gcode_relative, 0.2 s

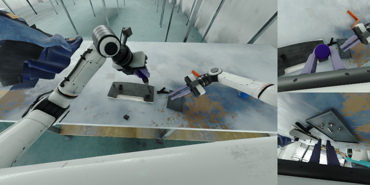R 444 -250 42, -13 85 -51, -94 -26 -20, 16. L 493 -71 196, 32 -48 -82, -38 -86 35, 37. Base. Head -6 54. Camera 143 -8 530, 59 -6 -81, -10 -99 0

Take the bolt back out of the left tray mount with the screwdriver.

T1 G91 G1 X-2.9 Y-10.3 Z-1.5 A2.4 B8.1 C-6.5 S16.0
T2 G91 G1 X-18.4 Y-30.3 Z-1.5 A-1.4 B-3.1 C0.2 S0.0
